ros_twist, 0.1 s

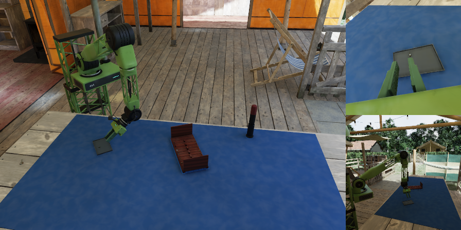R 649 -248 59, -20 -78 -60, -97 25 -1, 24. Base. Camera 1900 -779 1097, -63 54 -56, 67 74 -3

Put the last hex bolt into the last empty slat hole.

twist: {linear: {x: -0.063, y: -0.084, z: -0.075}, angular: {x: -0.24, y: 0.06, z: -0.02}}
gripper: {position: 0.024}
cmd_vel: {linear: {x: 0.000, y: 0.000}, angular: {z: 0.00}}
